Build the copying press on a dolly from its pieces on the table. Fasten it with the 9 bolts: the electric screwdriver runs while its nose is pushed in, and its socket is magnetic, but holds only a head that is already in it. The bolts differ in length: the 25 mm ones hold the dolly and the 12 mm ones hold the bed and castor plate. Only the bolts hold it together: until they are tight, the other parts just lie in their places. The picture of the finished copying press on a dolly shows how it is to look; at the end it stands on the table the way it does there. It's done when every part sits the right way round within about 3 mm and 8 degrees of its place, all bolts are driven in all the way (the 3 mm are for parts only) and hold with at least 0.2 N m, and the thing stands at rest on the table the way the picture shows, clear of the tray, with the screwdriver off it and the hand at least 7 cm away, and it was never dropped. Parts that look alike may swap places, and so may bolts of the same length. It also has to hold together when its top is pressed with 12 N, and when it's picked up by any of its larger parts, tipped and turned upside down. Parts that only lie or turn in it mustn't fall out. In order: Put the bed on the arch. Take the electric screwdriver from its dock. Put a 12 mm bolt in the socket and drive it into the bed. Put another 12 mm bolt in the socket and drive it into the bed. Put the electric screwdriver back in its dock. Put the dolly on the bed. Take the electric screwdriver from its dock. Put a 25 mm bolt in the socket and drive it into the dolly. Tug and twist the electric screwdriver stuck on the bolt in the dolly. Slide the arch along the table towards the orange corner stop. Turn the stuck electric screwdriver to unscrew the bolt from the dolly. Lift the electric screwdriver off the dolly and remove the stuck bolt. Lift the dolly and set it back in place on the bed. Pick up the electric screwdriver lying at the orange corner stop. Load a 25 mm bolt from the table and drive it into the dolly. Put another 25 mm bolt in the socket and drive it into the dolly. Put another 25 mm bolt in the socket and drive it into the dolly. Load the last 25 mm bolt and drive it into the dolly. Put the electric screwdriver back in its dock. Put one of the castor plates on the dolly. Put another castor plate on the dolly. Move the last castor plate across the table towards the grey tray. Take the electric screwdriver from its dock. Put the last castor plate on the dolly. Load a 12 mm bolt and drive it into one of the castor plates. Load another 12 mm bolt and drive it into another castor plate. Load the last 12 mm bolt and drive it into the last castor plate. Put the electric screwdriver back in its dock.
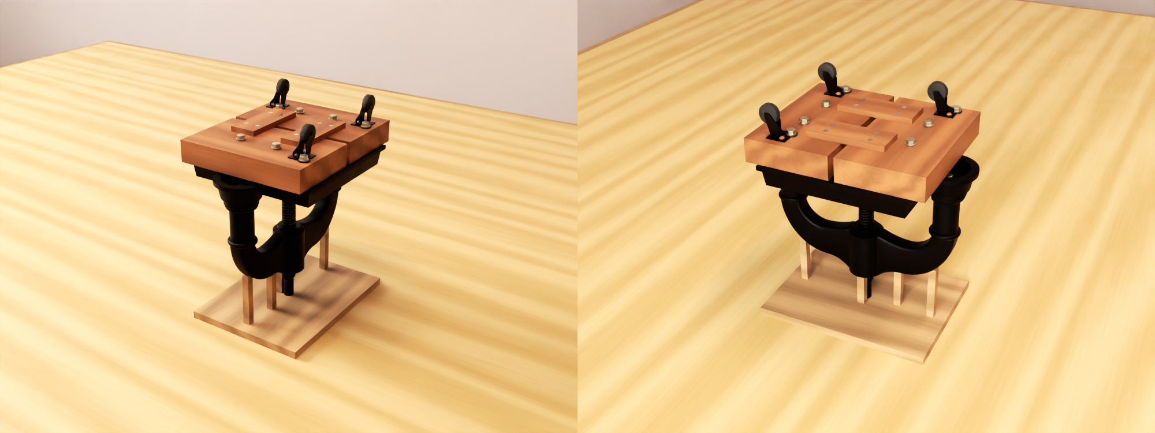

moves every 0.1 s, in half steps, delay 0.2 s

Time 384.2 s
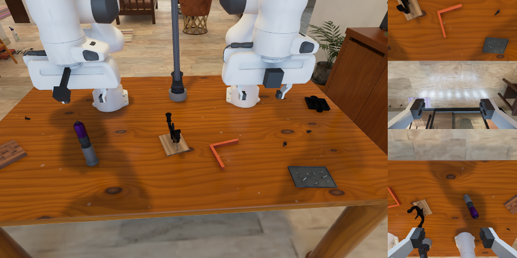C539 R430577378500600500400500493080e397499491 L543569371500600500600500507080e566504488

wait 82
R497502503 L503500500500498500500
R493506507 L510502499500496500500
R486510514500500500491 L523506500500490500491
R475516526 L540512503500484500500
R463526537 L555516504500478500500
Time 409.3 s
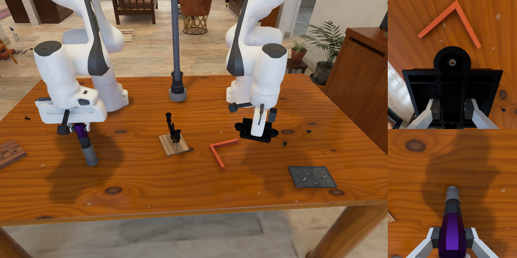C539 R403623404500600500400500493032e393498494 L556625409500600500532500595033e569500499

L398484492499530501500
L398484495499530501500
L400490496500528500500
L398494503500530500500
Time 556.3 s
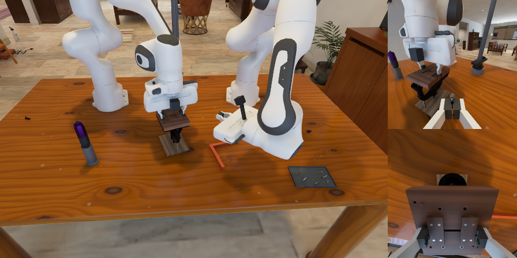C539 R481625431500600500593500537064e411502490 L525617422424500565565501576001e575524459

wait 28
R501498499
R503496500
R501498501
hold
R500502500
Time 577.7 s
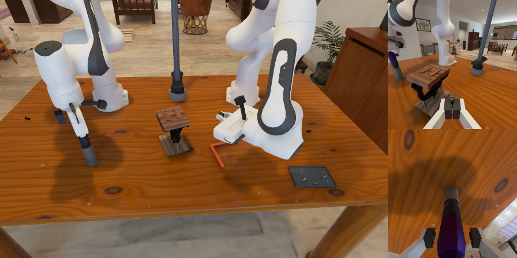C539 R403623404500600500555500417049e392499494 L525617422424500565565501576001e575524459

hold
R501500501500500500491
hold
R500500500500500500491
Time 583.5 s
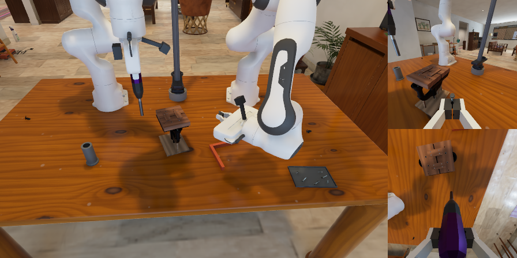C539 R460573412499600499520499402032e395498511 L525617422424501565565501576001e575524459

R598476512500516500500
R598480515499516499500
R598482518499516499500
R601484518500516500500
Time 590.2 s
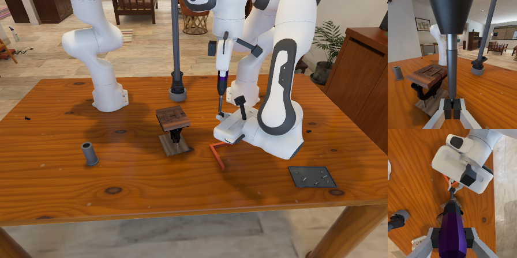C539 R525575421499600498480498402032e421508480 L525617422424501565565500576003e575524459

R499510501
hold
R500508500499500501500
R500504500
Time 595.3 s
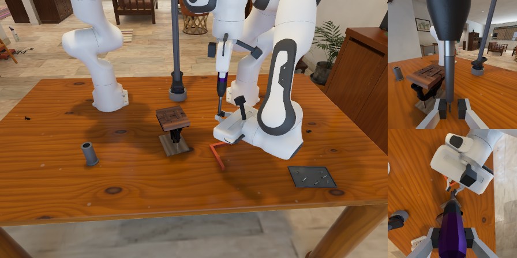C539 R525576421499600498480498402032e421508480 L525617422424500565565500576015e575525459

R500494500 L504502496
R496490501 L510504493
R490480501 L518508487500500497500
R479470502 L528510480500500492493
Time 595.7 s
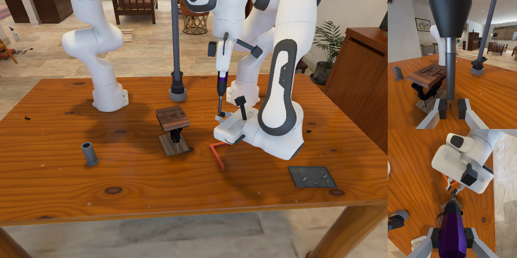C539 R525575421499600498480498402032e421508480 L526618421424500565565500576015e576525458

R462462499 L538512473498500484500
R443460498 L545514469497500477500
R425466496 L552516467497498472500
R412478498 L558518470496496467500
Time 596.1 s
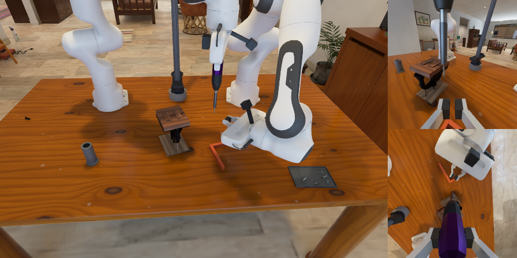C539 R519569421499600498481498402032e418506483 L532620416425507565565495576006e577526457

R402494499 L561518473496496465500
R402508499 L561518476497494463500
R408522499 L563518476497492463500
R419530499 L566516476494492463500
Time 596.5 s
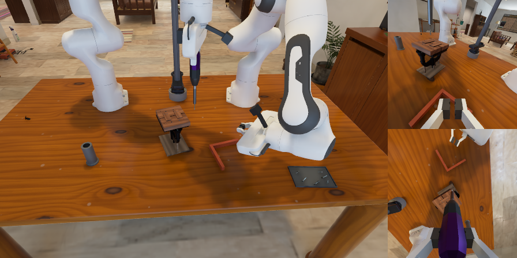C539 R500567421500600498481498402032e408500495 L545624410427527563560481578006e578525458

R436536499 L569516478494492463500
R455534500 L568518480494490463500e492488511
R473530502 L566520481493490465500
R487522501 L565518480493490465500
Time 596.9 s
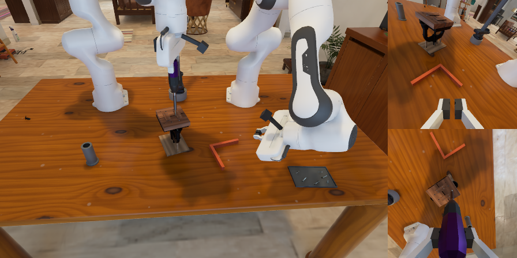C539 R484574421499600498480498402032e401498505 L560627405433548557548469582006e578522461

R496516501 L568518480493488465500
R499512501 L565520480493486465500
R500510500 L566520478491484466500
R501510501 L568520480490484468500
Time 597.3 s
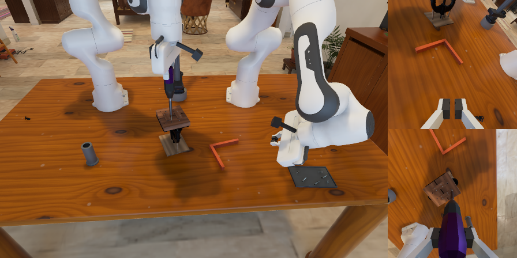C539 R481579421499600498480498402032e400498506 L576632400445569547528462588006e577520463

R500508503 L568520480490484468500
R499506501 L565520480490484468500
L564522481489482469500
L564522481489482469500
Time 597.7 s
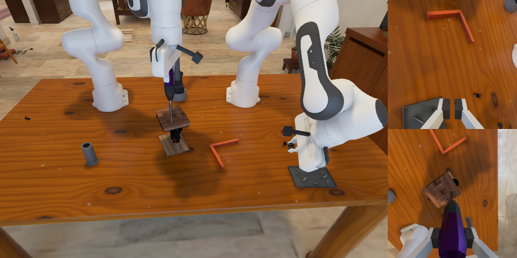C539 R481581421499600498480498402032e401498505 L591636395458583536508464593006e577519464

R500498500 L565522480487482470500
L564524481487480470500
L565528483484478470500
L562530483483480472500
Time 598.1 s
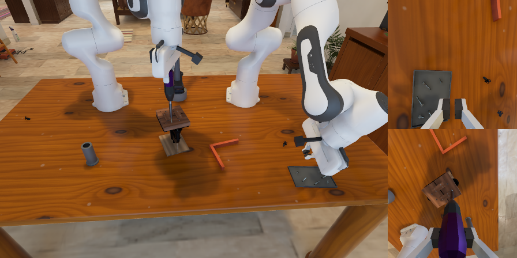C539 R481581421499600498480498402032e401498505 L605641391472593523487473595006e577519464

L562534485484480473500
L556538486486480475500
L547540487486482477500
L538542490486484480500
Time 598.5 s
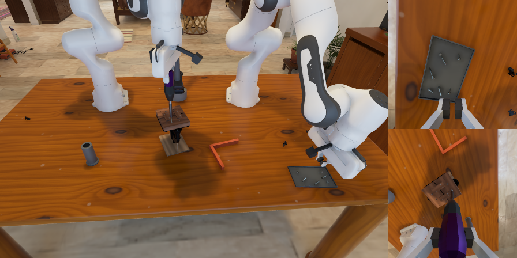C539 R481581421499600498480498402032e401498505 L617646388487599510470486594006e576521462

L525540494489488486500
L513536496493492490500
L506524497
L501514499
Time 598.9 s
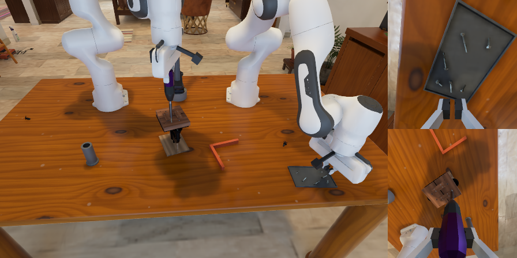C539 R481581421499600498480498402032e401498505 L624655385499600500459499591006e576527457

hold
hold
hold
hold
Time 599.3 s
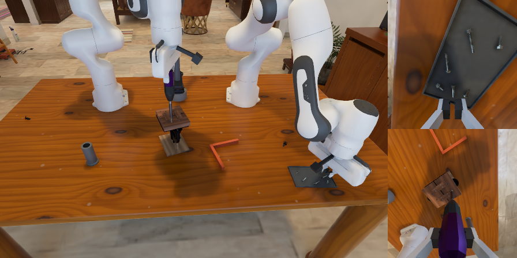C539 R481581421499600498480498402032e401498505 L625657385500600500459500591006e576528456

hold
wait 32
R500494500 L500504503500498500500
R499488501 L500510503
L499514501500498500500
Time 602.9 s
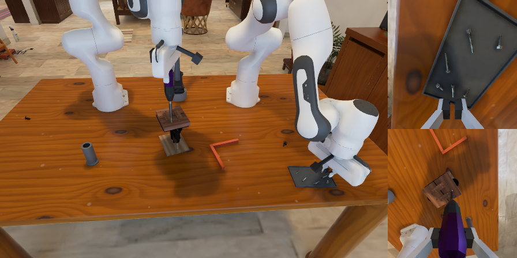C539 R481581421499600498480498402032e401498505 L625657385500600500458500591006e576528456

L500514500499498499500
R500502500 L500512500
R500504500 L499510501
R500506500 L499508499
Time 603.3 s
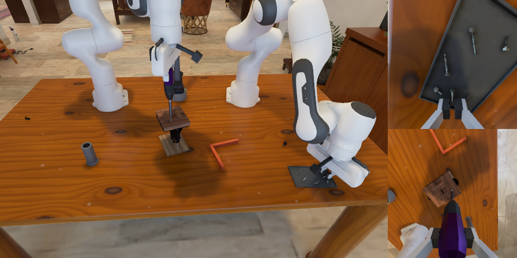C539 R481580421499600498480498402032e400498506 L625660386501600500457501590006e576530454

R501504501 L500506500
R501502501
L500500500
hold
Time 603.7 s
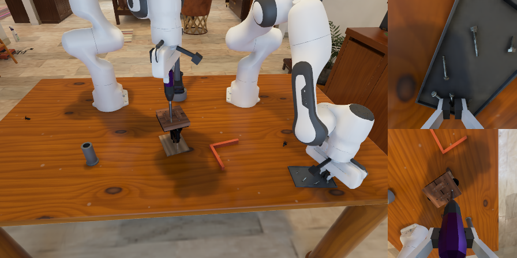C539 R481582422499600498480498402032e401498506 L625661386501600500457501590006e576531454

hold
hold
hold
hold
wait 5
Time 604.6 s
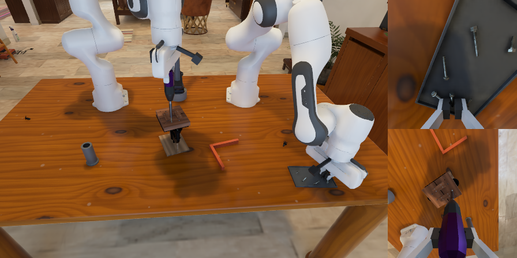C539 R481582422499600498480498402032e401498505 L624661386501600500457501590006e576531454

hold
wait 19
R500500500 L500502500
R499506499
R499512499 L500502500500500500497
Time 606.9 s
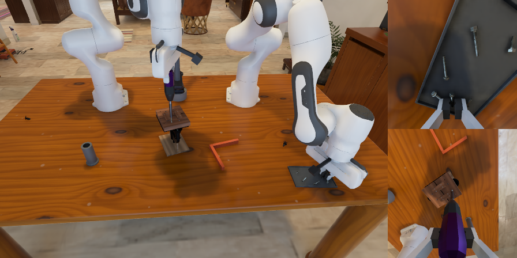C539 R481582422499600498480498402032e401498505 L624661386501600500457501590006e576531454

R499516499
R500514500
R500508500
R500502500
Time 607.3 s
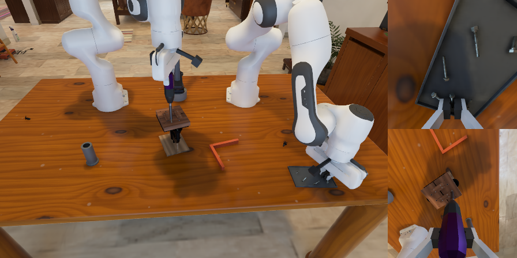C539 R481584421499600498480498402032e401498505 L624662386501600499457501590002e576531454

R497500500 L500500500500500500497
R496500499
R499500499
R501500499 L500498500
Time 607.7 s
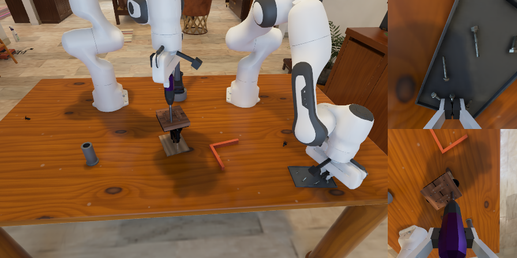C539 R481585421500600498481498402032e401498505 L624662386501600499457501590002e576531454

R503500500 L500494500
R503500503 L500488500
L500482500
R500500503 L500478500
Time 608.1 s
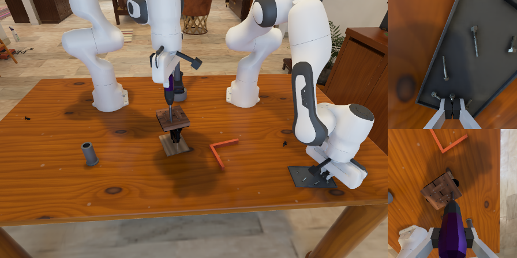C539 R481585421499600498480498402032e401498504 L624661386501600499457501590001e576530454

R496500501 L500482500
L501488499
R499500499
R501502499
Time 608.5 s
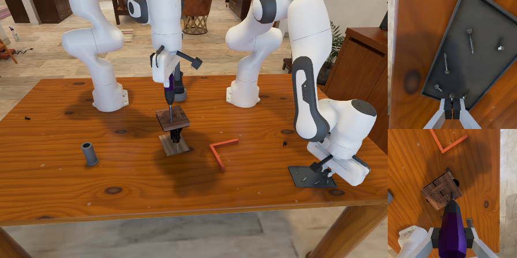C539 R481585422499600498480498402032e401498505 L624657386501600499457501590001e575528456

R501504499
R500506500
R499510499
R499510499
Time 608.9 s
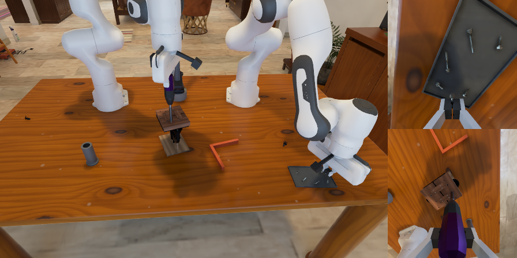C539 R481585421499600498480498402032e401498504 L625657386501600499457501590001e575528456

R500510500
hold
hold
hold
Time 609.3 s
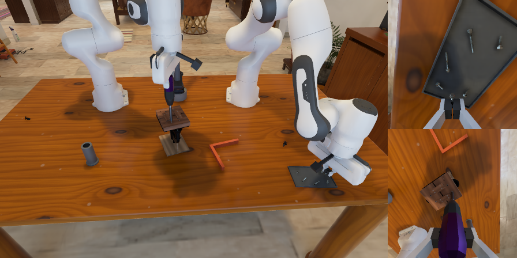C539 R481586421499600498480498402032e401498504 L625657386501600499457501590001e575528456

R499508501
hold
R499510501
hold
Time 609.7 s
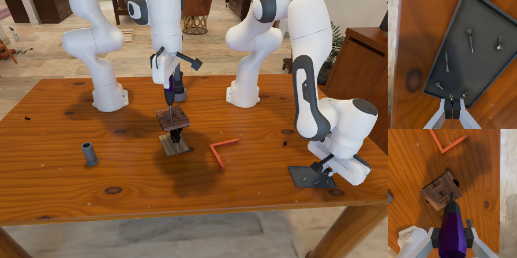C539 R481586421499600498480498402032e401498504 L625657386501600499457501590001e575528456

hold
hold
hold
hold
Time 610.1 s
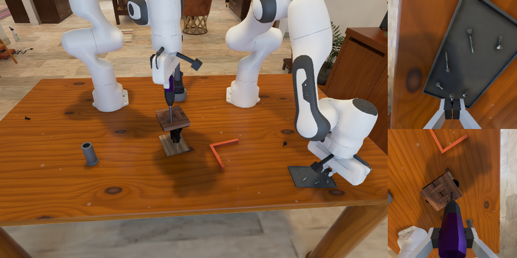C539 R481586421499600498480498402032e401498504 L625657386501600499457501590001e575528456

hold
R500510503
hold
R500510500
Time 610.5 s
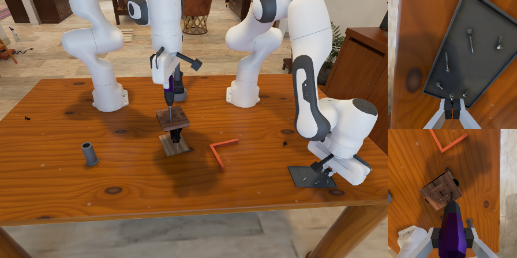C539 R481586421499600498480497402032e401498504 L625657386501600499457501590001e575528456

hold
hold
hold
hold
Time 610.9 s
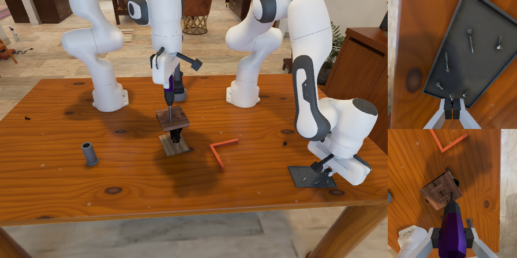C539 R481586421499600498480498402032e401498504 L625657386501600499457501590001e575528456

hold
hold
hold
hold
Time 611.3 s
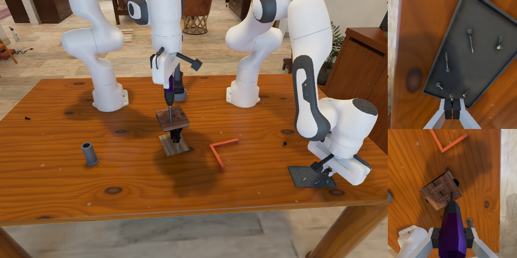C539 R481586421499600498480498402032e401498504 L625657386501600499457501590001e575528456

hold
hold
hold
hold
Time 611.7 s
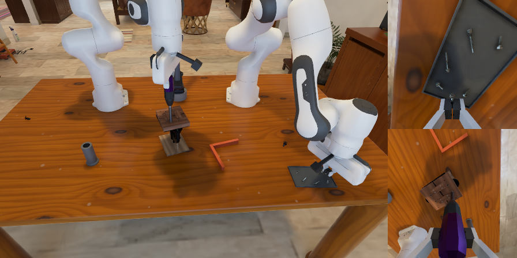C539 R481586421499600498480498402032e401498504 L625657386501600499457501590001e575528456

hold
hold
hold
hold
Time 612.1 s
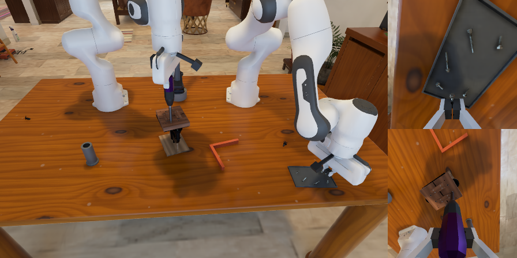C539 R481586421499600498480498402032e401498504 L625657386501600499457501590001e575528456

hold
hold
hold
hold
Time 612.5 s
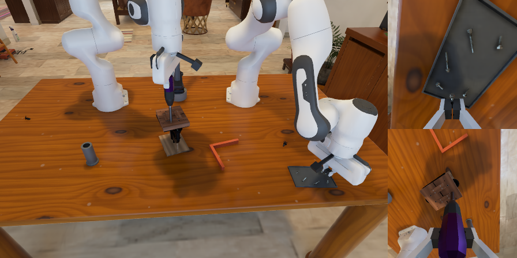C539 R481586421499600498480498402032e401498504 L625657386501600499457501590001e575528456

hold
hold
hold
hold
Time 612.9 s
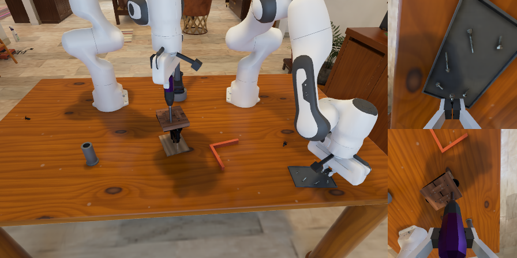C539 R481586421499600498480498402032e401498504 L625657386501600499457501590001e575528456

hold
hold
hold
hold
